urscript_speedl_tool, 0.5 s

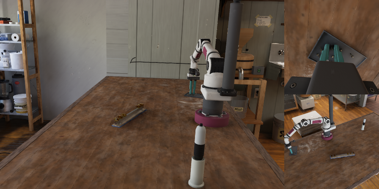R 372 453 1831, 0 100 1, 100 0 4, 12. Camera 470, 1 25 97, 100 -2 0

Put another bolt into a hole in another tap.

speedl(in_tool([-0.020, -0.001, 0.005, 0.00, 0.04, 0.00]), a=5)
rq_move(217)
